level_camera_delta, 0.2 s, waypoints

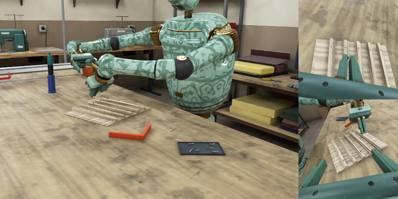R -302 274 1572, 54 40 -74, -81 0 -58, 110. L -246 345 1342, -42 72 56, 72 -11 69, 6. Base. Camera 439, 0 26 96, 100 -2 0

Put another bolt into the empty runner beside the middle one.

R500500500500500500501 L483521514502504515494 B500500500
